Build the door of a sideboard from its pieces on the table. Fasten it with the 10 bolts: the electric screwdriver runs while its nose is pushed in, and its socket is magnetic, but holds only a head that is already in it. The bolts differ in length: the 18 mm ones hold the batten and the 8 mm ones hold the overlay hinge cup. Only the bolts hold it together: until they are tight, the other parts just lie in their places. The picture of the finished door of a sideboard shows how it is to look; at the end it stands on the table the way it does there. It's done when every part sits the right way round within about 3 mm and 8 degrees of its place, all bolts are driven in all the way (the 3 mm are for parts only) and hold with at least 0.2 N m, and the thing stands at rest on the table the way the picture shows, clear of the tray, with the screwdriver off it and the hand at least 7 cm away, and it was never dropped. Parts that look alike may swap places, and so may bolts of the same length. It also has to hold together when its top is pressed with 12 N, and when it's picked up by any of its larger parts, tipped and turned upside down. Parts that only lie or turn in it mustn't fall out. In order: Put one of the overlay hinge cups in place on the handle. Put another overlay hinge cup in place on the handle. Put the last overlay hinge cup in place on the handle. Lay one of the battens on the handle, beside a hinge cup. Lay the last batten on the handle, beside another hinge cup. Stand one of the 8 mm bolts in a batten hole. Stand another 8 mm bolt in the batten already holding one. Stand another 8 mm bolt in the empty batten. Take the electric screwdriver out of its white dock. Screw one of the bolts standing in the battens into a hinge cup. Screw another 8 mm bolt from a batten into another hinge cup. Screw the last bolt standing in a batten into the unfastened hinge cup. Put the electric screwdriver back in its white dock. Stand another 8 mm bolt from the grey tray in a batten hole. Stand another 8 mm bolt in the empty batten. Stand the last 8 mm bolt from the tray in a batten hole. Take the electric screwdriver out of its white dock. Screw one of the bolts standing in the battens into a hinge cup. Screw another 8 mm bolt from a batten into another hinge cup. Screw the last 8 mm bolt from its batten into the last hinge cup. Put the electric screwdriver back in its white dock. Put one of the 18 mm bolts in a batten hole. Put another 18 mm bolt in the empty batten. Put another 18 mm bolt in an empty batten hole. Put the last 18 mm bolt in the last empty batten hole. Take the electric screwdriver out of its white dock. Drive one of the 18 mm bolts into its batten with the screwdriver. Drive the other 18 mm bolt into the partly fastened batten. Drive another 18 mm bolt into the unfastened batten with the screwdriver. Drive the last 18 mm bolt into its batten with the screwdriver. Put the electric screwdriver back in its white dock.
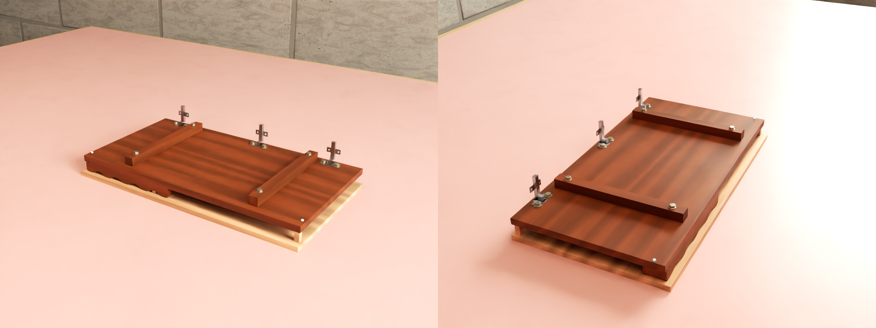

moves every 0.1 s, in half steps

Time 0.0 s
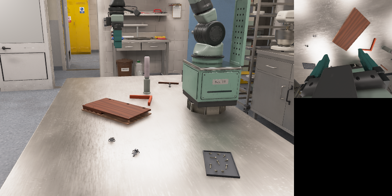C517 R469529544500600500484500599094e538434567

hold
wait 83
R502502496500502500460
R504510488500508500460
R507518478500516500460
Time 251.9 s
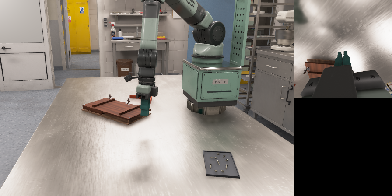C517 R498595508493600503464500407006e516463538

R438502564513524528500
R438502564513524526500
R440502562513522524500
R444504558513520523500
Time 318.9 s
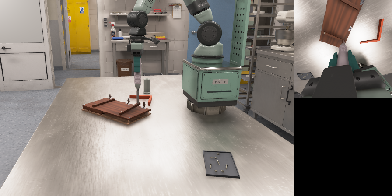C517 R490559557500600500508500600032e532436586

R500476502
R512484500
R528496497
R530510495
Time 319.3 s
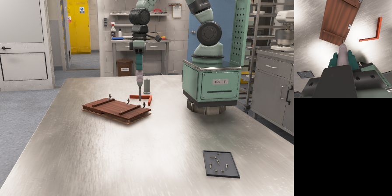C517 R494557556500600500508500600032e536434585

R516518499
R504520500
R500518500
R500512500
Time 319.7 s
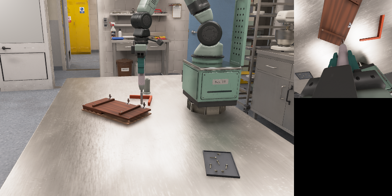C517 R495561556500600500508500600032e533436584

hold
hold
hold
hold
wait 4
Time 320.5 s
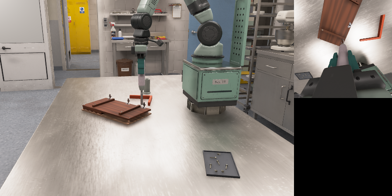C517 R495561556500600500508500600032e533436584

hold
hold
hold
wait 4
R500498500500500502500
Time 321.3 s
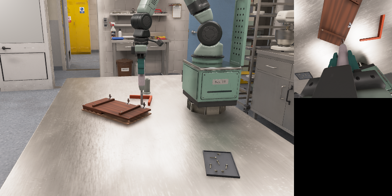C517 R495561556500600500508500600032e533436584

hold
hold
R500500500
R500504500
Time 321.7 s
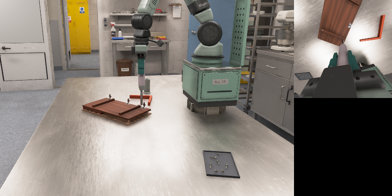C517 R495561556499600500508500600032e533436584

R500506500
R500506502
R502506502
R502506500
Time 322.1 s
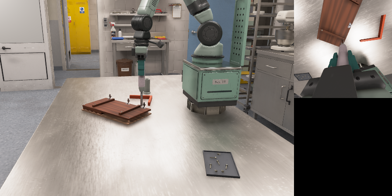C517 R495563557499600500508500600032e532436584

R500504498
hold
R500502500
R500500500
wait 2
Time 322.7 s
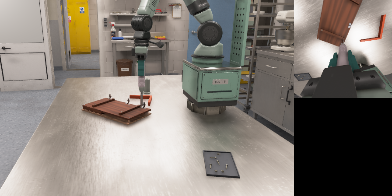C517 R495563556500600500508500600032e532436583

hold
hold
hold
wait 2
Re507496474
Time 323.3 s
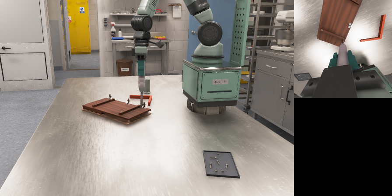C517 R495563556500600500508500600032e532436583

hold
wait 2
R500502500500500500500
hold
hold
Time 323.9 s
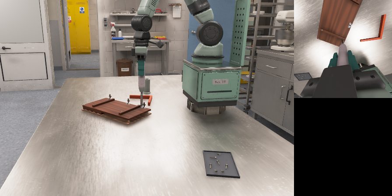C517 R495563556500600500508500600032e533436580

R502500502
R504500502
hold
hold
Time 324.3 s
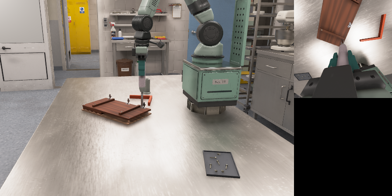C517 R496563557500600500508500600032e533436581

R500498500
hold
R498500498
hold
hold
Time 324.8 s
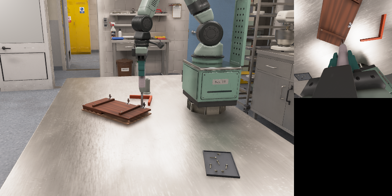C517 R495564556500600500508500600032e532436580

hold
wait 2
Re505498482
hold
R498498500
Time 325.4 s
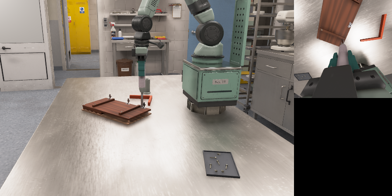C517 R495564556500600500508500600032e533436578

R498500502
R500502502
R500502500
R500502500
hold
R500502500
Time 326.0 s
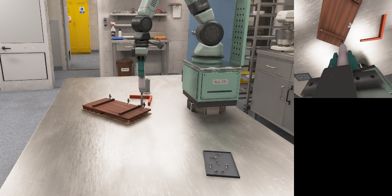C517 R495564557500600500508500600032e533436578

hold
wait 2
Re500500488
hold
R502504500
